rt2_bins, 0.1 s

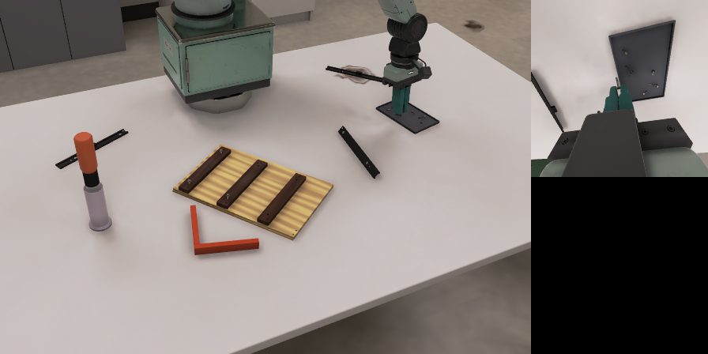R 319 394 49, 12 2 -99, -17 98 0, 6. Camera 1382 -508 884, -70 34 -63, 42 91 2

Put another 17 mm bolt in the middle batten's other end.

0 130 110 132 129 117 110 255
